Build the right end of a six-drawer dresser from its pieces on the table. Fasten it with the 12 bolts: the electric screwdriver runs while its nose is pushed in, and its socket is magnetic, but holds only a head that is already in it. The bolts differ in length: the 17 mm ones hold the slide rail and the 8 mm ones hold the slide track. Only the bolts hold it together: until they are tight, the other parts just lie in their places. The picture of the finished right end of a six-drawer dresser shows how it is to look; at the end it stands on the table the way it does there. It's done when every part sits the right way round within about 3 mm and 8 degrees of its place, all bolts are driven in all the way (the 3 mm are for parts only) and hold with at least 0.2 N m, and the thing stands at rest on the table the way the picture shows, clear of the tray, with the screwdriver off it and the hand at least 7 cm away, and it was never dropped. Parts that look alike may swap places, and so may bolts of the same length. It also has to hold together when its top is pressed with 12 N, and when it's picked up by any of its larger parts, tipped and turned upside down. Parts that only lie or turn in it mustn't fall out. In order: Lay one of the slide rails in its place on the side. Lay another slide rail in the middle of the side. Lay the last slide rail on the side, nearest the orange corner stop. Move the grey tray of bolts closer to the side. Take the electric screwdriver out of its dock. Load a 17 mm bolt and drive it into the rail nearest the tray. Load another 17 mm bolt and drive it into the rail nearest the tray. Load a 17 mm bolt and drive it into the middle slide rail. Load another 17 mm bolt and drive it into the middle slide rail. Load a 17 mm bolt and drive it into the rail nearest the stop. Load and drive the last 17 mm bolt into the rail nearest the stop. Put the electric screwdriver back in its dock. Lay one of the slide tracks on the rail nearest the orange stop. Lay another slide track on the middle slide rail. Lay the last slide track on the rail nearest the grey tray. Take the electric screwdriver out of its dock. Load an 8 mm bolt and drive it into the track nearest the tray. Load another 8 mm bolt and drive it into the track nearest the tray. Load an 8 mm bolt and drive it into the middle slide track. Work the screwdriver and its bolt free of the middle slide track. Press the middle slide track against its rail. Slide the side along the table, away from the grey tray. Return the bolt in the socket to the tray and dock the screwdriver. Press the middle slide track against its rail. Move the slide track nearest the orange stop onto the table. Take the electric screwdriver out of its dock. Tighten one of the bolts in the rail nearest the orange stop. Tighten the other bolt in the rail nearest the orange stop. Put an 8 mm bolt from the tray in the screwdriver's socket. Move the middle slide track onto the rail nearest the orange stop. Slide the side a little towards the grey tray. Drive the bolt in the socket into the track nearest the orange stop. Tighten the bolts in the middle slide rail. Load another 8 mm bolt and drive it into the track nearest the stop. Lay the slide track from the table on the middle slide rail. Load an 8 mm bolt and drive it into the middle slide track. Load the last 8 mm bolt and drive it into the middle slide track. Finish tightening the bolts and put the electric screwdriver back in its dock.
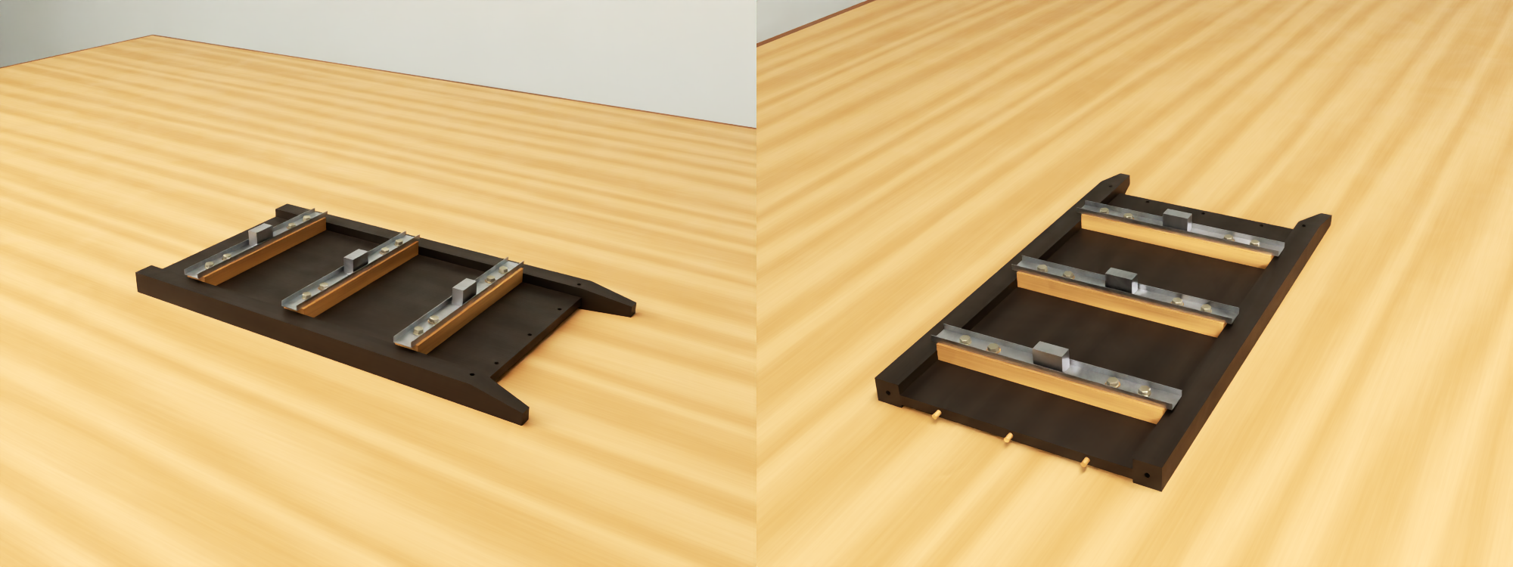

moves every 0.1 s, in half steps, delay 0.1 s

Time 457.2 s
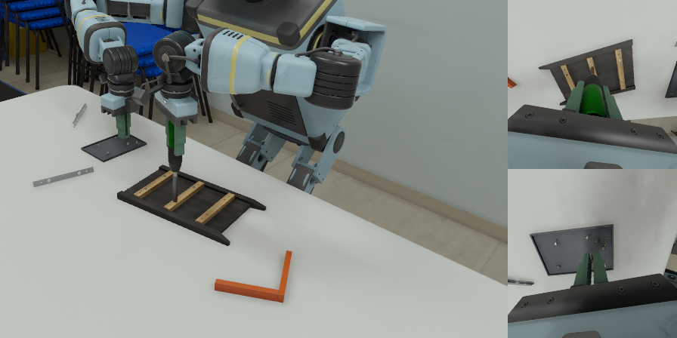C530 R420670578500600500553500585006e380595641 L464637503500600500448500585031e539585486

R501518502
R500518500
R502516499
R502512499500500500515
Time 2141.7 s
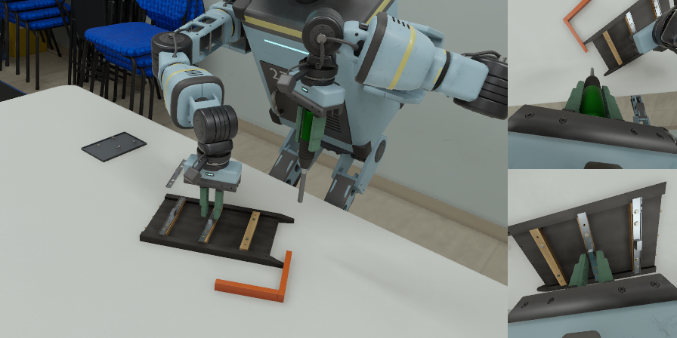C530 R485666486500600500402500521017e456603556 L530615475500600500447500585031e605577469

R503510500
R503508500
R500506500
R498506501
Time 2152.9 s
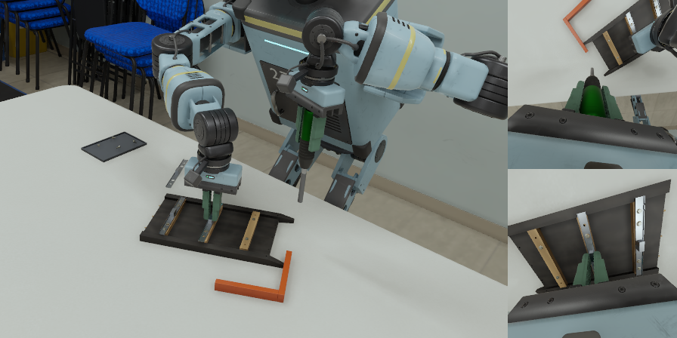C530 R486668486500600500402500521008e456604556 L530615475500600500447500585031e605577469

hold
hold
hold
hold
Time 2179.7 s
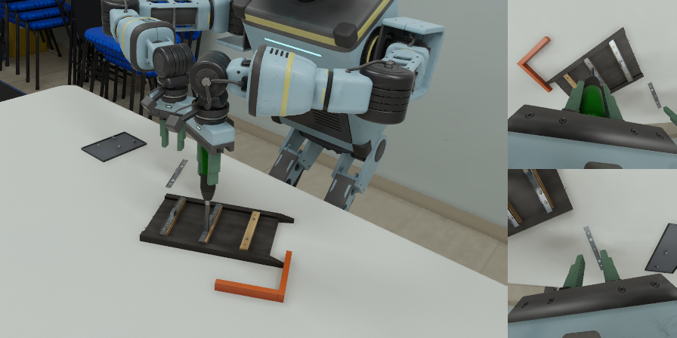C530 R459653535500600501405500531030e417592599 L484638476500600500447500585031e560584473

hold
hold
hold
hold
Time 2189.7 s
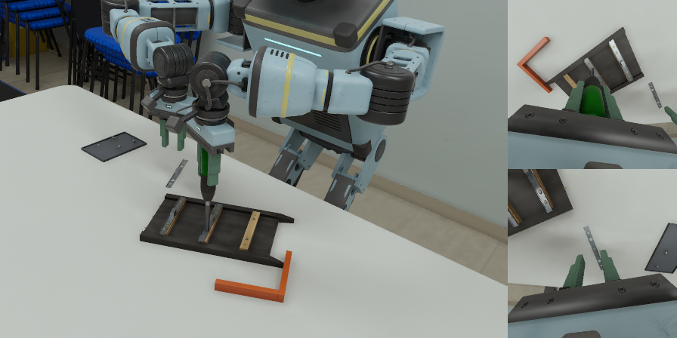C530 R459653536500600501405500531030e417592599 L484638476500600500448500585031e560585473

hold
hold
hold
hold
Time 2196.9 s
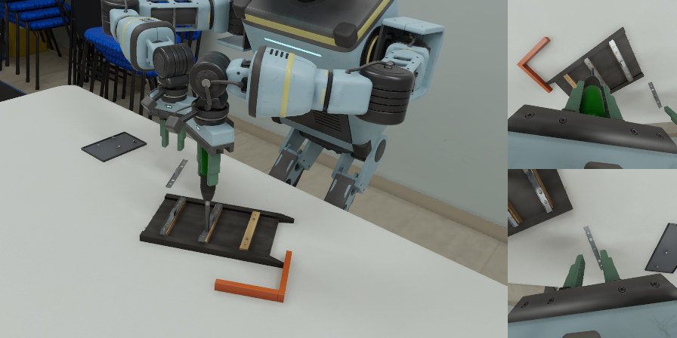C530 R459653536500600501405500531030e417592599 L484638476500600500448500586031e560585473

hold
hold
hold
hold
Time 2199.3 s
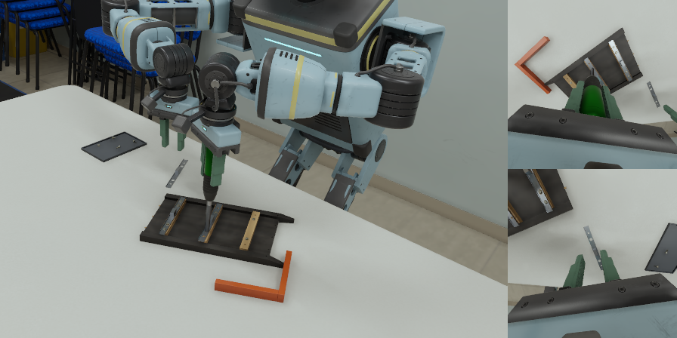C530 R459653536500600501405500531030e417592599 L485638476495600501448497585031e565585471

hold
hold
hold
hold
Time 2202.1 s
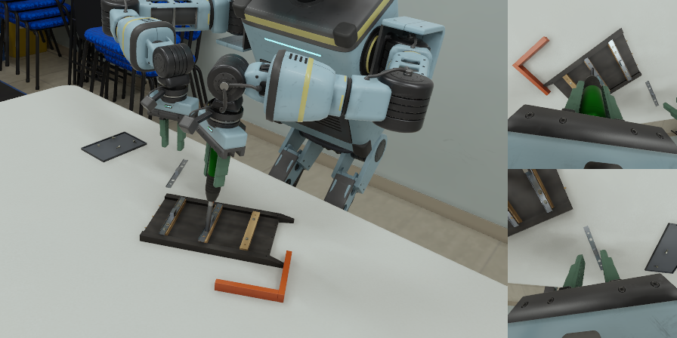C530 R459653536500600501405500531030e417592599 L487638476491600502448494585031e568586470

hold
hold
hold
hold
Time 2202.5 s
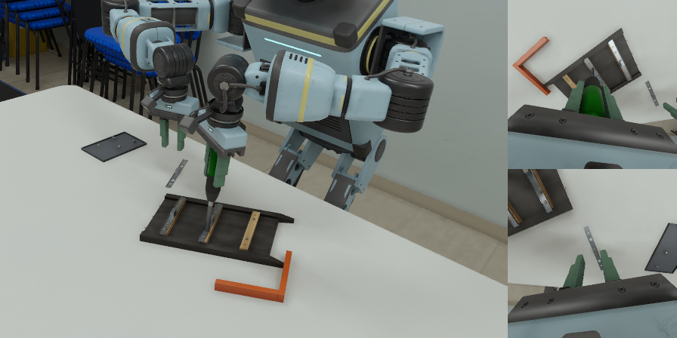C530 R459653536500600501405500531030e417592599 L487638476491600502448494585031e568586470

hold
hold
hold
hold
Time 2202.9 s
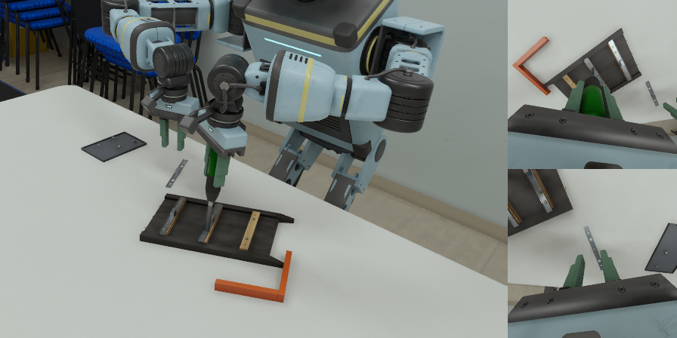C530 R459653536500600501405500531030e417592599 L487638476491600502448494585031e568586470

hold
hold
hold
hold
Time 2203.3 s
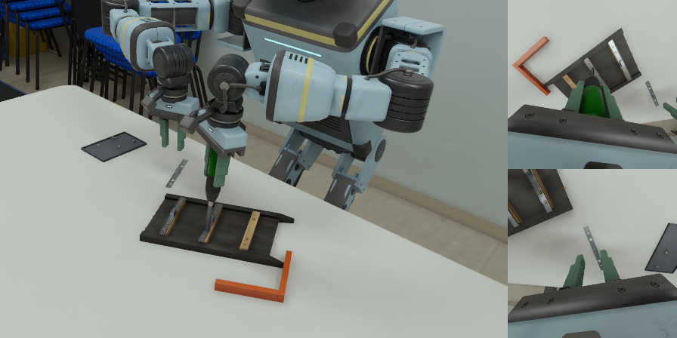C530 R459653536500600501405500531030e417592599 L487638476491600502448494585031e568586470

hold
hold
hold
hold
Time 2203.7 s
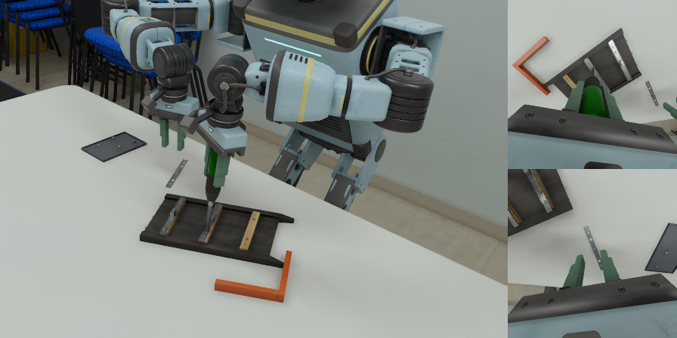C530 R459653536500600501405500531030e417592599 L487638476491600502448494585031e568586470

L504504499500500500500
L507504499501500504500
L509504498501500504500
hold
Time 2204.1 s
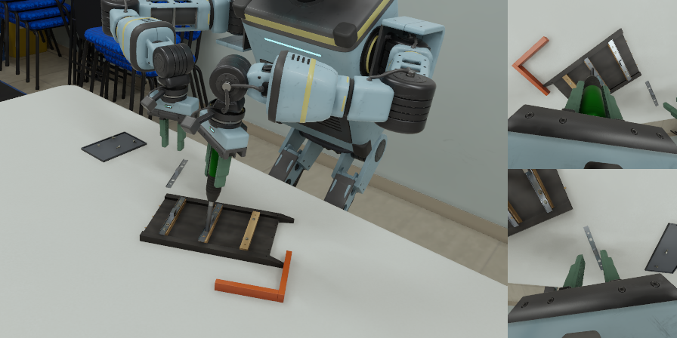C530 R459653536500600501405500531030e417592599 L487638476489599502448492585031e570587469

hold
hold
hold
hold
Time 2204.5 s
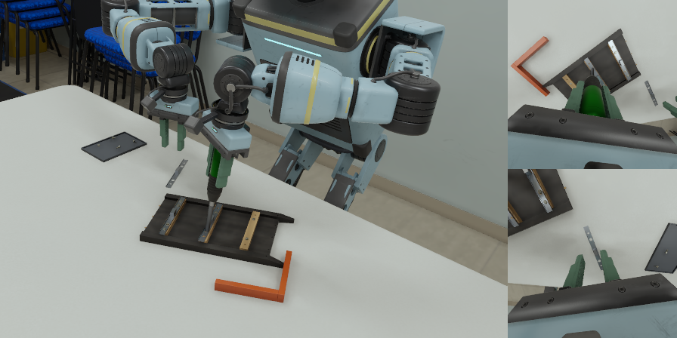C530 R459653536500600501405500531030e417592599 L488638476488599502448492585031e571587469

hold
hold
hold
hold
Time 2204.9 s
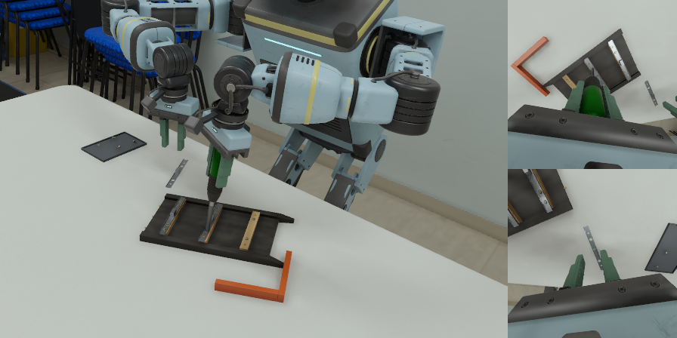C530 R459653536500600501405500531030e417592599 L488638476488599502448492585031e571587469

hold
hold
hold
hold
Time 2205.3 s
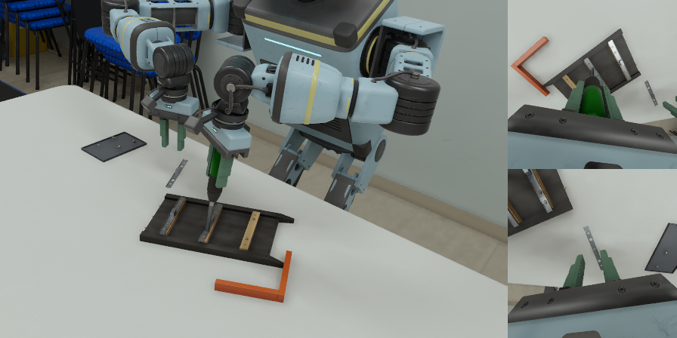C530 R459653536500600501405500531030e417592599 L488638476488599502448492585031e571587469

hold
hold
hold
hold
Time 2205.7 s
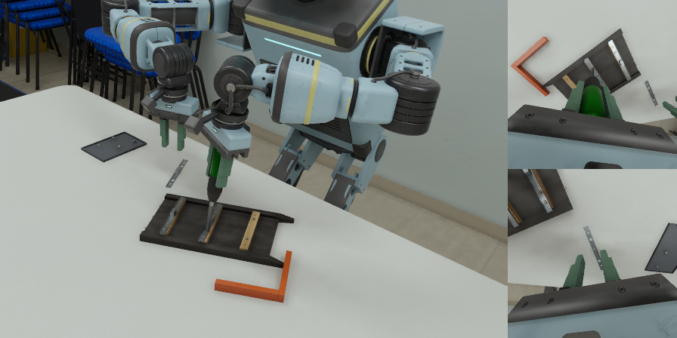C530 R459653536500600501405500531030e417592599 L488638476488599502448492585031e571587469

hold
hold
hold
hold
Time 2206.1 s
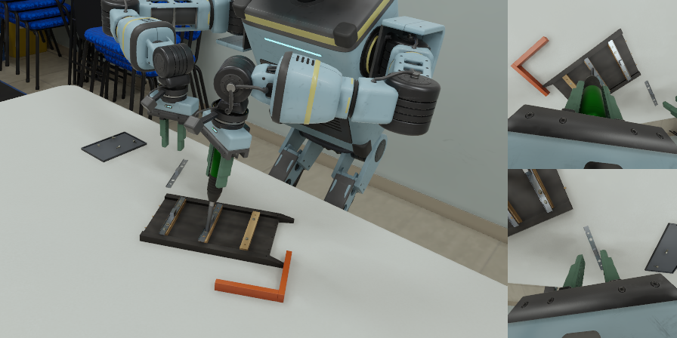C530 R459653536500600501405500531030e417592599 L488638476488599502448492585031e571587469

hold
hold
hold
hold
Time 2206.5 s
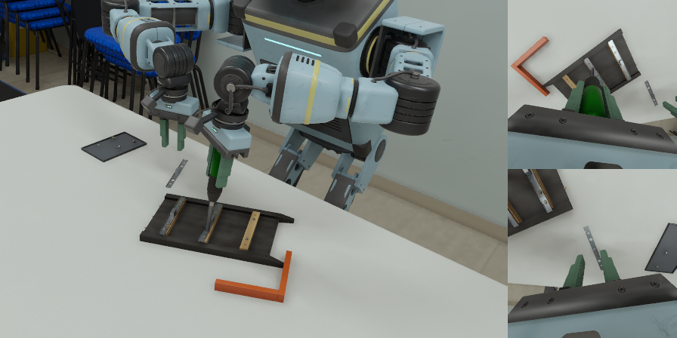C530 R459653536500600501405500531030e417592599 L488638476488599502448492585031e571587469

hold
hold
hold
hold
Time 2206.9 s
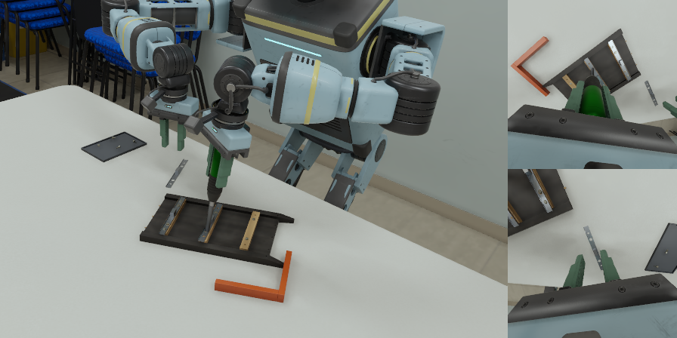C530 R459653536500600501405500531030e417592599 L488638476488599502448492585031e571587469

hold
hold
hold
hold
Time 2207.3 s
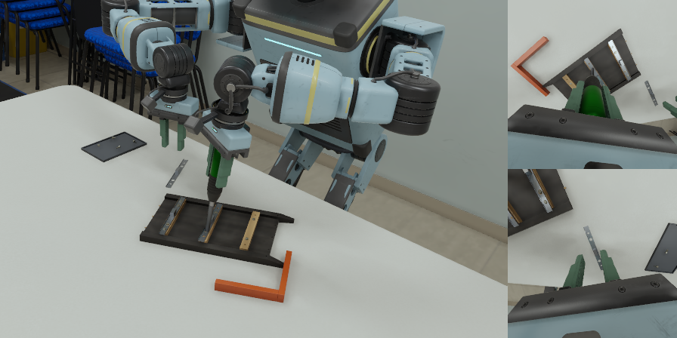C530 R459653536500600501405500531030e417592599 L488638476488599502448492585031e571587469

hold
hold
hold
hold
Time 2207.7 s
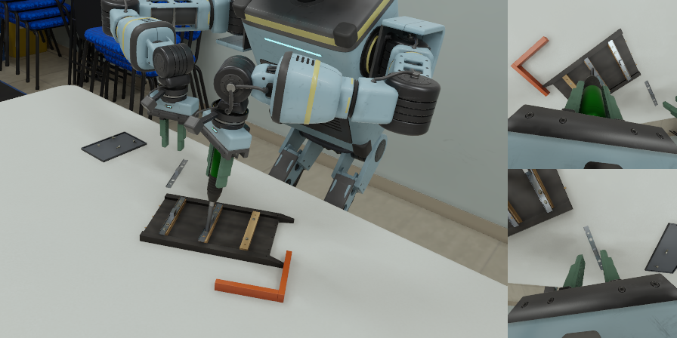C530 R459653536500600501405500531030e417592599 L488638476488599502448492585031e571587469

hold
hold
hold
hold
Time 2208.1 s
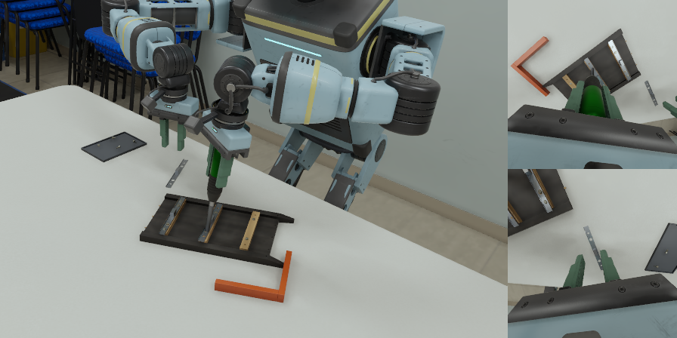C530 R459653536500600501405500531030e417592599 L488638476488599502448492585031e571587469

hold
hold
hold
hold
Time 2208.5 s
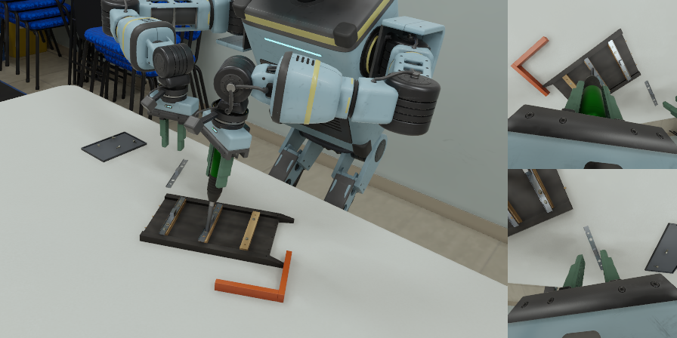C530 R459653536500600501405500531030e417592599 L488638476488599502448492585031e571587469

hold
hold
L500506500
L500512500
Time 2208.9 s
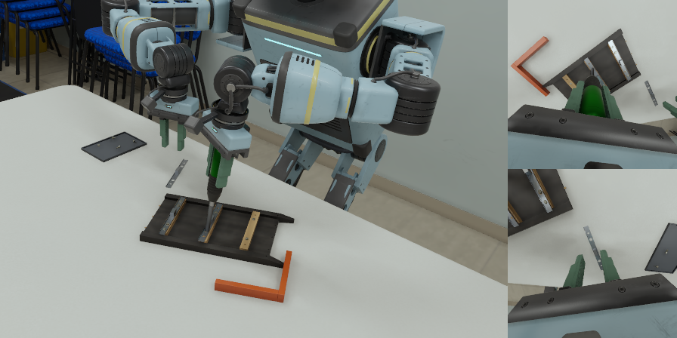C530 R459653536500600501405500531030e417592599 L488638476488599502448492585031e571587469

L500516500
hold
hold
hold
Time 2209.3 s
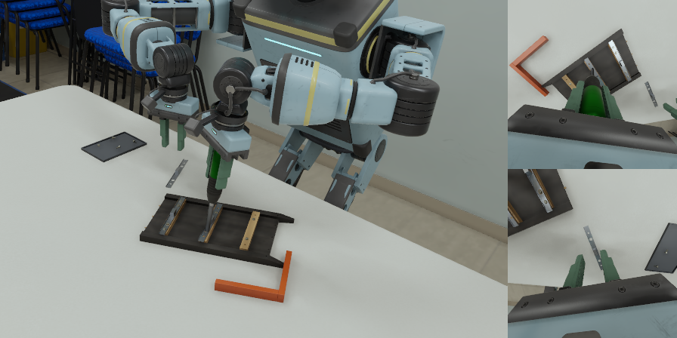C530 R459653536500600501405500531030e417592599 L487639476488599502448492585031e571587469

hold
hold
hold
hold
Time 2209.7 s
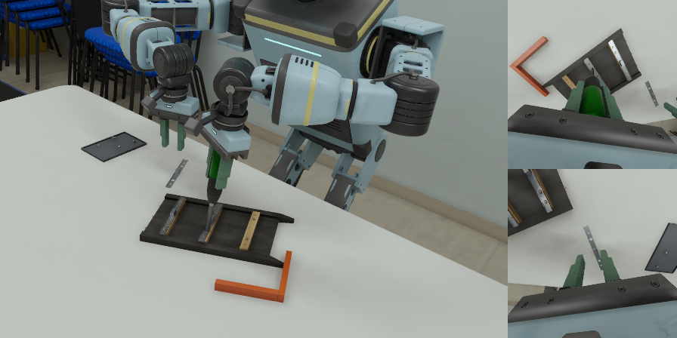C530 R459653536500600501405500531030e417592599 L487639476488599502448492585031e571587469

hold
hold
hold
hold
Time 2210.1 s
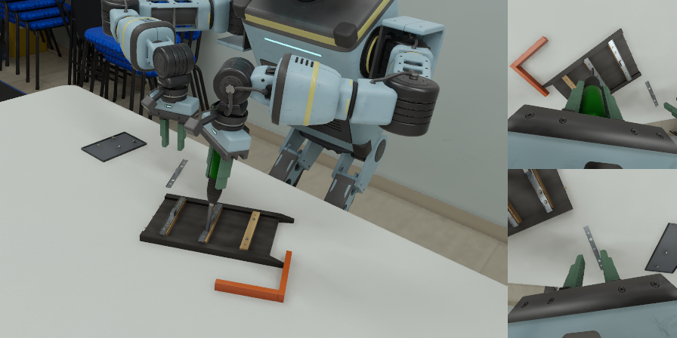C530 R459653536500600501405500531030e417592599 L487639476488599502448492585031e571587469

hold
hold
hold
hold
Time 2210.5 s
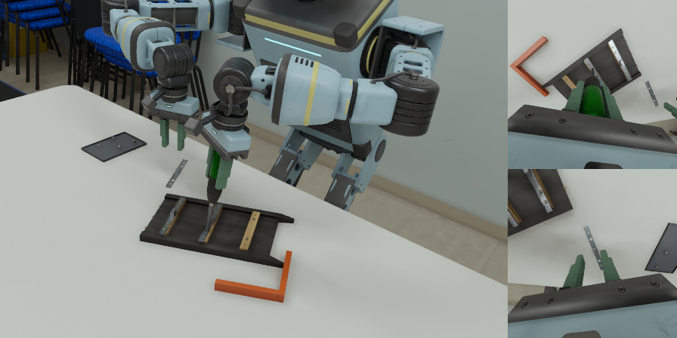C530 R459653536500600501405500531030e417592599 L487639476488599502448492585031e571587469

hold
hold
hold
hold
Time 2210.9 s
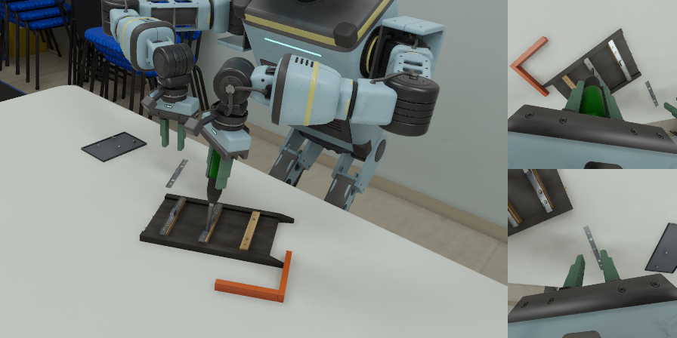C530 R459653536500600501405500531030e417592599 L487639476488599502448492585031e571587469

hold
hold
hold
hold
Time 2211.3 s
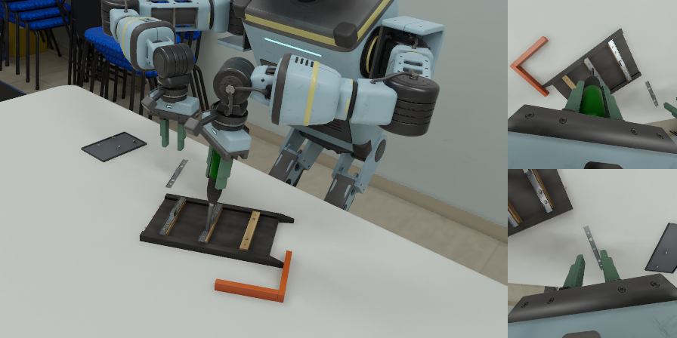C530 R459653536500600501405500531030e417592599 L487639476488599502448492585031e571587469

hold
hold
hold
hold
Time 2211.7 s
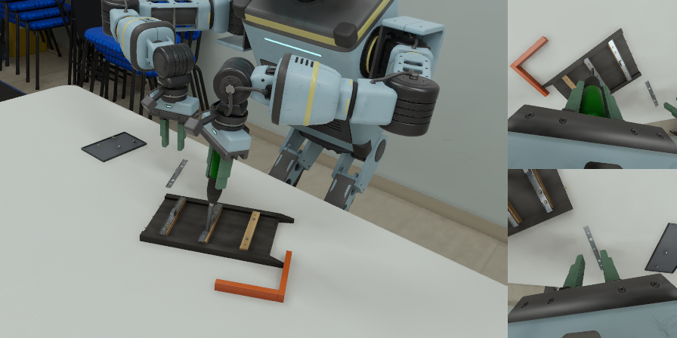C530 R459653536500600501405500531030e417592599 L487639476488599502448492585031e571587469

L500514500
L500516500
hold
hold
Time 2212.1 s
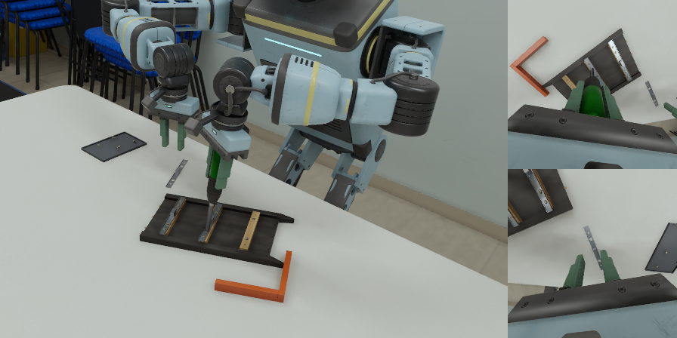C530 R459653536500600501405500531030e417592599 L487639476488599502448492585031e571588469

hold
hold
hold
hold
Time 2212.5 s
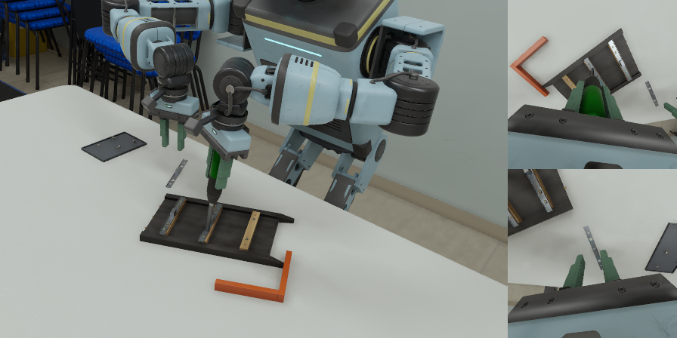C530 R459653536500600501405500531030e417592599 L487639476488599502448492585031e571588469

hold
hold
hold
hold
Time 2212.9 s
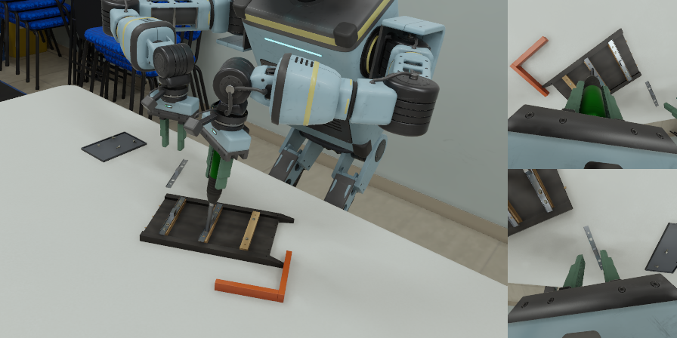C530 R459653536500600501405500531030e417592599 L487639476488599502448492585031e571588469

hold
hold
hold
hold
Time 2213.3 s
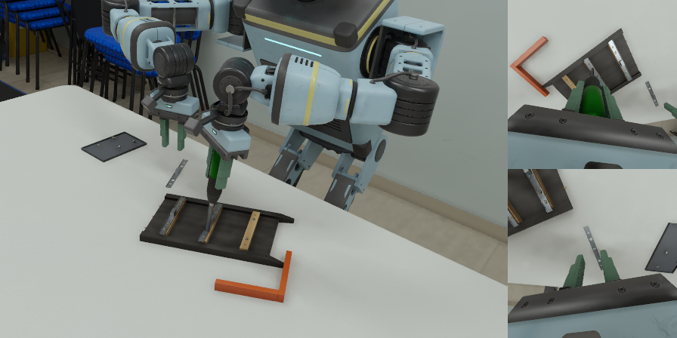C530 R459653536500600501405500531030e417592599 L487639476488599502448492585031e571588469

hold
hold
hold
hold
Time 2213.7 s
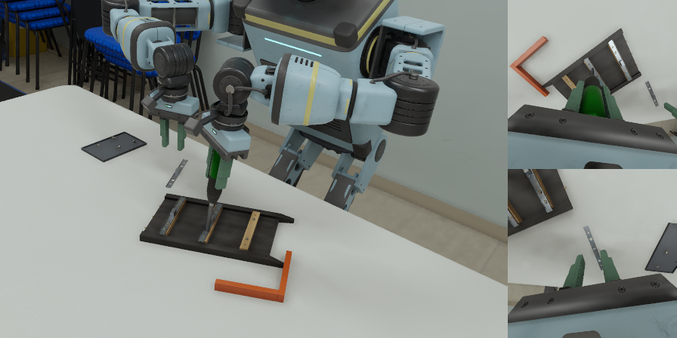C530 R459653536500600501405500531030e417592599 L487639476488599502448492585031e571588469

hold
hold
hold
L500516500500500500500
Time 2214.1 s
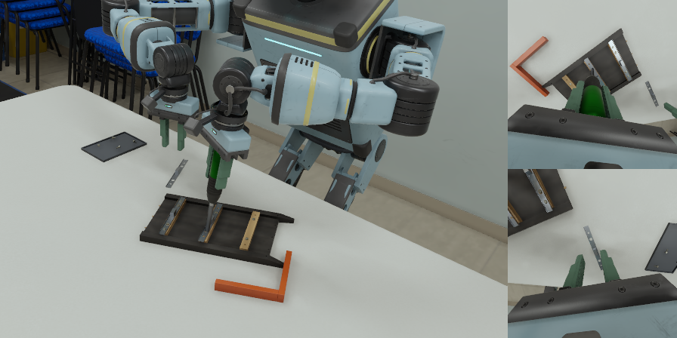C530 R459653536500600501405500531030e417592599 L487639476488599502448492585031e571588469

L503516498502500503500
L506516498502500506500
L507516499502500506500e519504495
L504516499501500504500
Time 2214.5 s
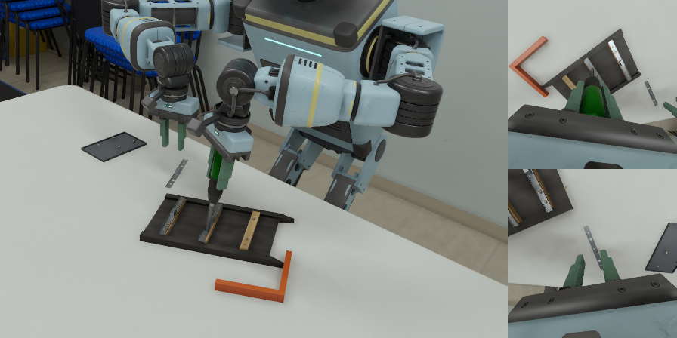C530 R459653536500600501405500531030e417592599 L488639475485599503448490585031e573588469

hold
L500516500
hold
hold
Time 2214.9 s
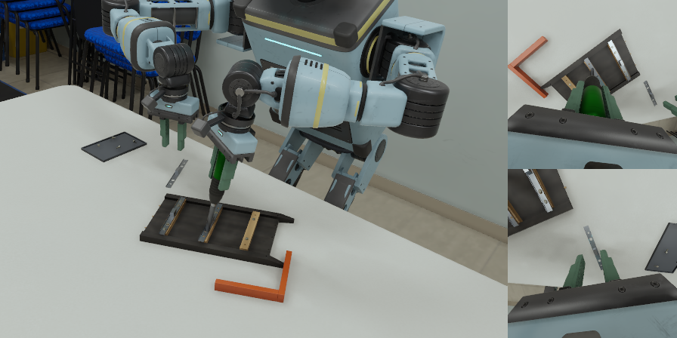C530 R459653536500600501405500531030e417592599 L489639475483599503449489585031e575588468

hold
hold
hold
hold
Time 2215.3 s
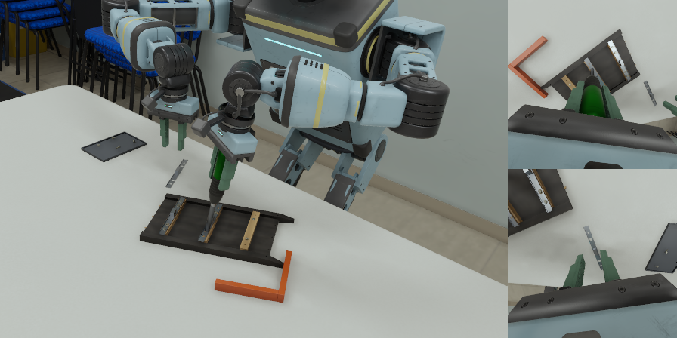C530 R459653536500600501405500531030e417592599 L489639475483599503449489585031e575588468

hold
hold
hold
hold
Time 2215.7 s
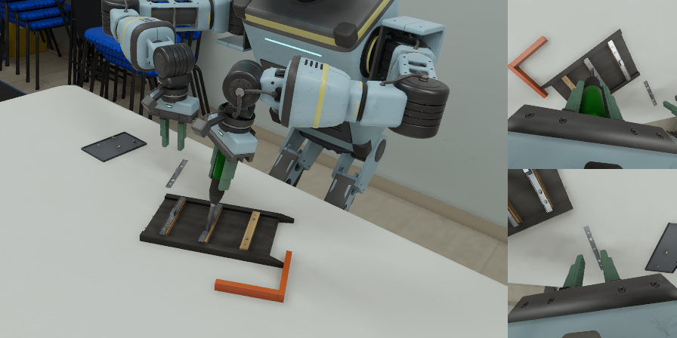C530 R459653536500600501405500531030e417592599 L489639475483599503449489585031e575588468

hold
hold
hold
hold
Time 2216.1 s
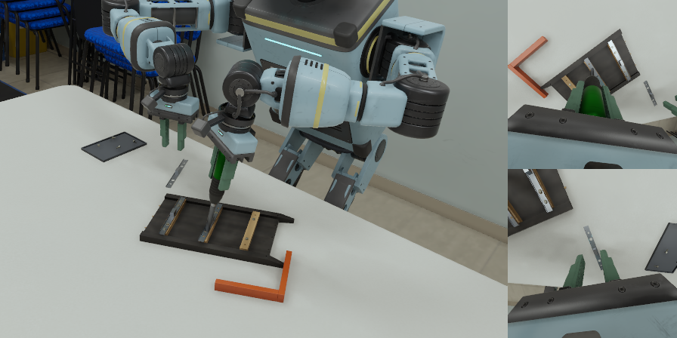C530 R459653536500600501405500531030e417592599 L489639475483599503449489585031e575588468

hold
hold
hold
hold
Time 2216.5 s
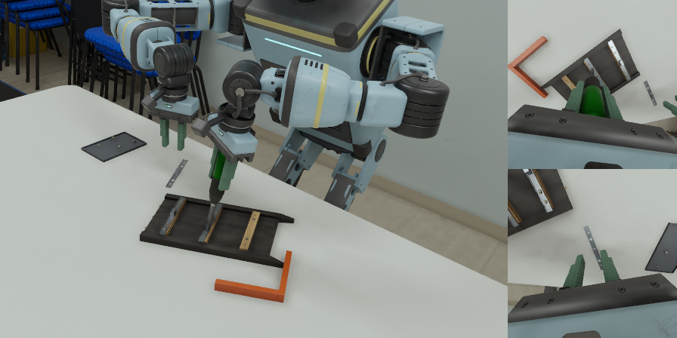C530 R459653536500600501405500531030e417592599 L489639475483599503449489585031e575588468

hold
hold
L500516500501500502500
L504518499501500504500
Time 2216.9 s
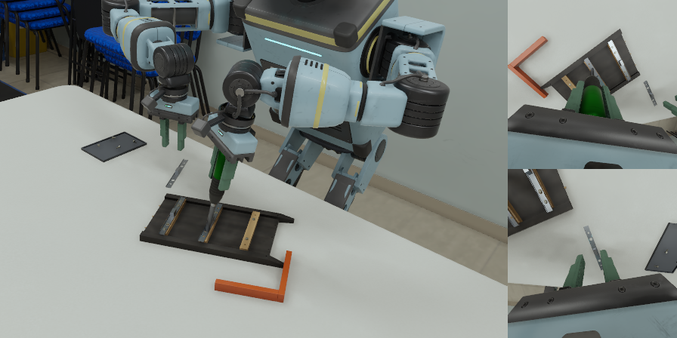C530 R459653536500600501405500531030e417592599 L489639475483599503449488585031e575588468

L507518499502500506500
L507518499502500506500
L503518500501500504500
L500516500
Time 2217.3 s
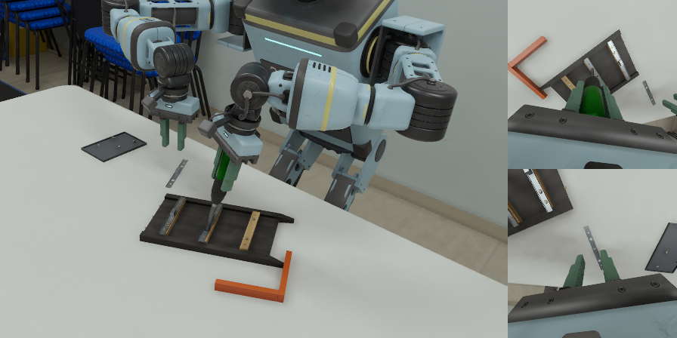C530 R459653536500600501405500531030e417592599 L490639475478598504449485585031e579589467

hold
hold
hold
hold
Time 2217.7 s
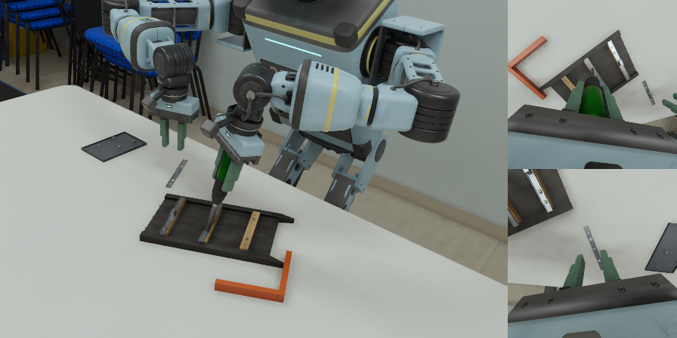C530 R459653536500600501405500531030e417592599 L491639475478597504449485585031e580589467

hold
hold
hold
hold
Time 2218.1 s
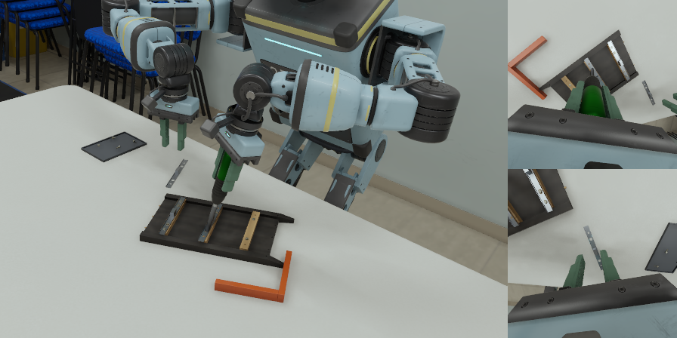C530 R459653536500600501405500531030e417592599 L491639475478597504449485585031e580589467

hold
hold
hold
hold
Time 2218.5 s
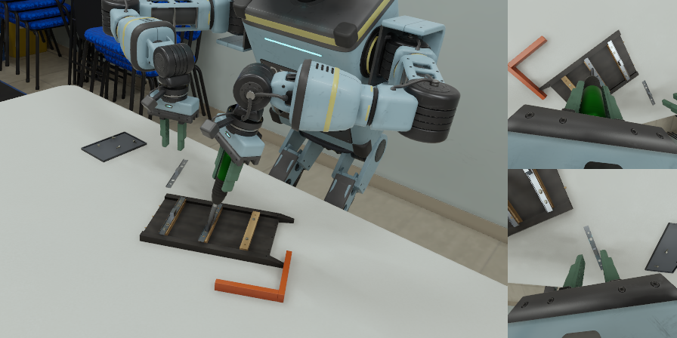C530 R459653536500600501405500531030e417592599 L491639475478597504449485585031e580589467

hold
hold
hold
hold
